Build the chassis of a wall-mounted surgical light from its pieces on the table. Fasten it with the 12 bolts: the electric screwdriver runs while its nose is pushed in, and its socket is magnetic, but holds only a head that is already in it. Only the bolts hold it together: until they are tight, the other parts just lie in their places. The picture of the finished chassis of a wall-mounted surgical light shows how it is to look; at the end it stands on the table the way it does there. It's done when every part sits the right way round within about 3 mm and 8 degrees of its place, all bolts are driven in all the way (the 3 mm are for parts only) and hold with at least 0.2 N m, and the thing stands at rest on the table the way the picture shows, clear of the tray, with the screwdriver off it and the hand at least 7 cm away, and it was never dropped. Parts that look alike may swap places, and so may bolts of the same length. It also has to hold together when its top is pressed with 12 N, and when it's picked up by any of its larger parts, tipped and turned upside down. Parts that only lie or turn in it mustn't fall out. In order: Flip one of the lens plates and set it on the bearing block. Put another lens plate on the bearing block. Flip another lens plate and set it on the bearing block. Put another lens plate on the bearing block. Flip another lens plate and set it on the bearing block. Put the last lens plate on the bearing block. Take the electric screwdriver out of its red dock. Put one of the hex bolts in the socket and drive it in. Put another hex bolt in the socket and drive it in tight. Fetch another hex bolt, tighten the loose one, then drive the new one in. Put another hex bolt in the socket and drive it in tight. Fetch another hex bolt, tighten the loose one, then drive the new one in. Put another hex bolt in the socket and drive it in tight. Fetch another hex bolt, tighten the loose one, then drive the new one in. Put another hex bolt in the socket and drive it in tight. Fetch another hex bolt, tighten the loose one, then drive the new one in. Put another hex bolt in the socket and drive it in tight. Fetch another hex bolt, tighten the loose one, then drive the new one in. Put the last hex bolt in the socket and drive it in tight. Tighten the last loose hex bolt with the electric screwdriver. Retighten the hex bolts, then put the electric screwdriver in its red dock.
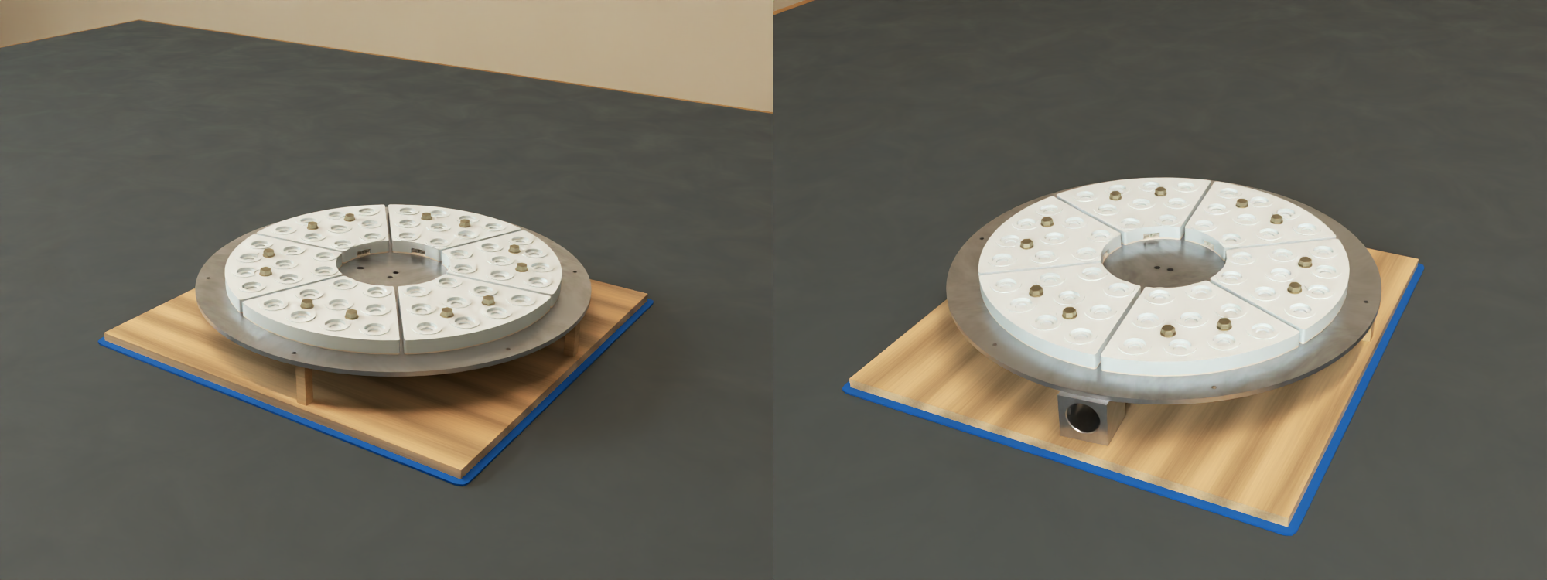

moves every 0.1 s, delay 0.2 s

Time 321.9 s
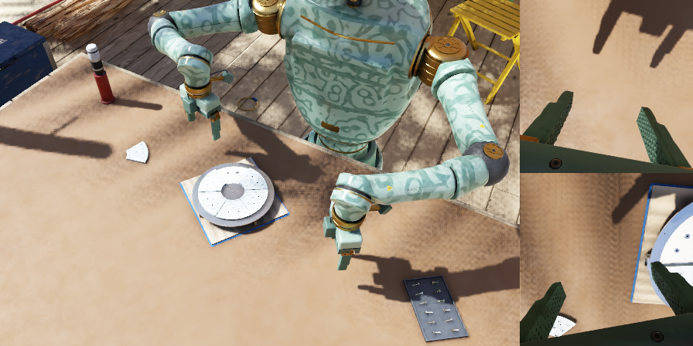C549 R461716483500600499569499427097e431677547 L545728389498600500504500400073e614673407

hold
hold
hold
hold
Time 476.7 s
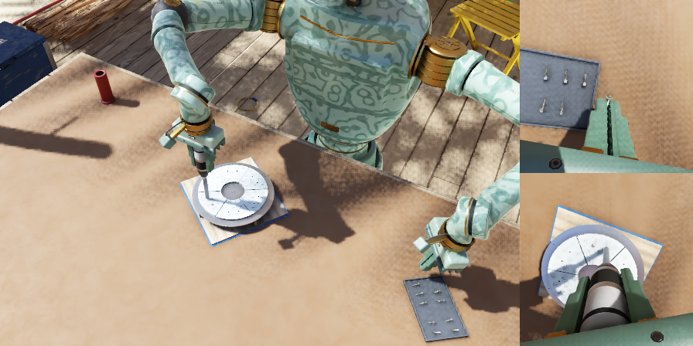C549 R465703434500600500414500551033e445645505 L592734383482598510496489599002e658665422

R500504501 L471492520507509517500
L471492520507509517500
L472491520507508516500
R500504501 L472491521507508516500
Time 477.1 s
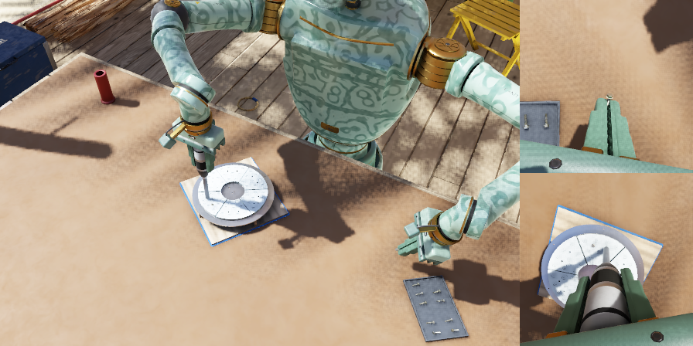C549 R465703434500600500414500551033e445646505 L580731392463590524512480597002e658666421

L471491520507508517500
L471491519506508518500
R500504500 L472490519505506518500
L472490520504505518500
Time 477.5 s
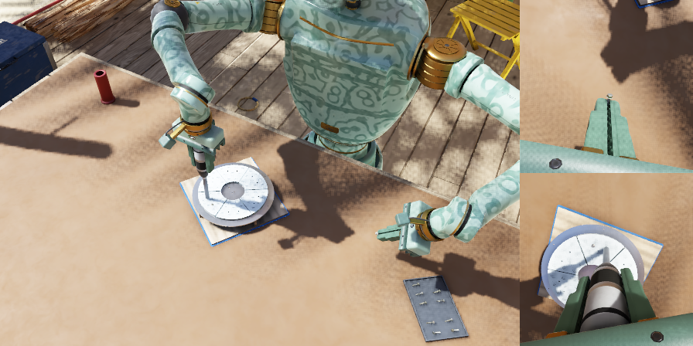C549 R465703434500600500414500551033e445646505 L568727400447576537529475592002e657669420

R500504501 L472490520503505519500
L472490519503504519500
L473490518503504519500e494510498
L473490519503504519500
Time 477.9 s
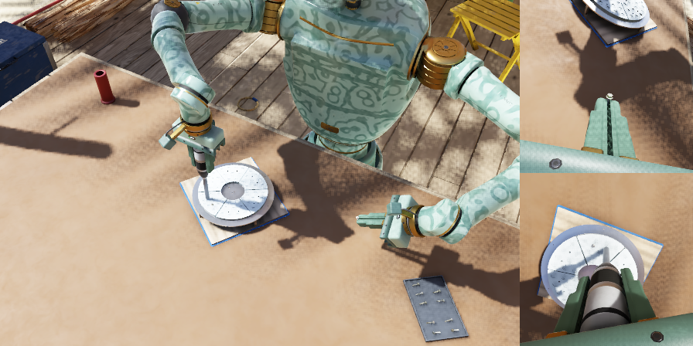C549 R465704434500600500414500551033e445646505 L557723409433558546542479588002e655673420

R500504500 L473490519503504520500
R500505500 L473490519503503520500
L473490518503503519500
L475490518502504518500
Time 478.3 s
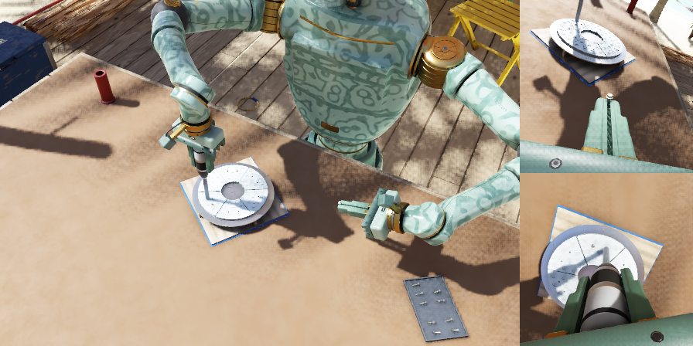C549 R465704434500600500414500551033e445646505 L546718417423536553552488585002e652678419

L478491516502503516500
L483492513502502513500
L488495509502502509500
R500504501 L493497505501501506500
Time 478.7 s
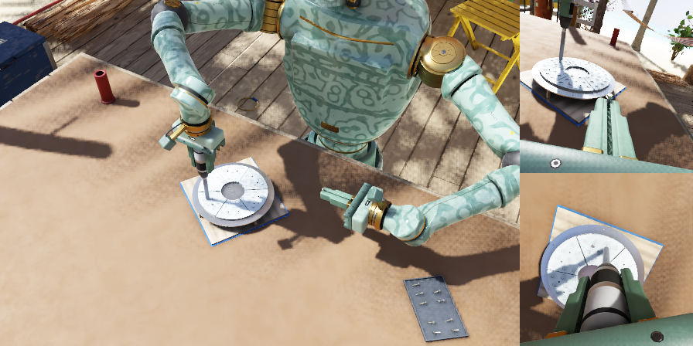C549 R465704434500600500414500551033e445646505 L536714424419514557558498582002e646687418

L497499502
hold
hold
R500502500
